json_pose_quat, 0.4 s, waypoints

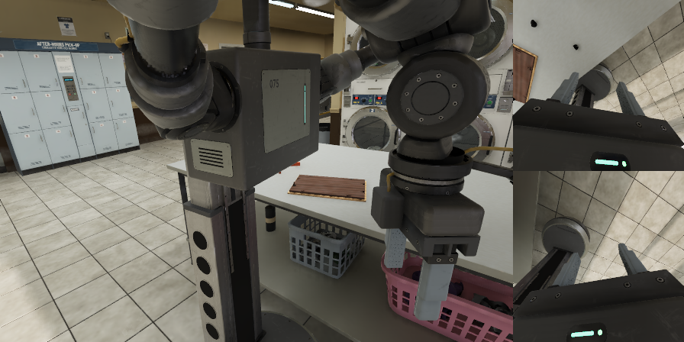R 436 -257 261, 0 0 -100, 54 -84 0, 70. L 406 303 264, 0 0 -100, 54 -84 0, 70. Base. Camera 455 -563 492, -57 75 -32, 81 59 -5
{"right": {"position": [0.436, -0.257, 0.261], "rotation": [0.002, -0.959, -0.284, -0.001], "gripper": 0.070}, "left": {"position": [0.406, 0.303, 0.264], "rotation": [0.000, 0.959, 0.284, -0.002], "gripper": 0.070}, "base": [0.000, 0.000, 0.000]}

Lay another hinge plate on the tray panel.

{"right": {"position": [0.448, -0.235, 0.261], "rotation": [0.002, -0.952, -0.307, 0.000]}, "left": {"position": [0.390, 0.322, 0.264], "rotation": [0.001, 0.951, 0.310, -0.002]}, "base": [0.000, 0.000, 0.176]}
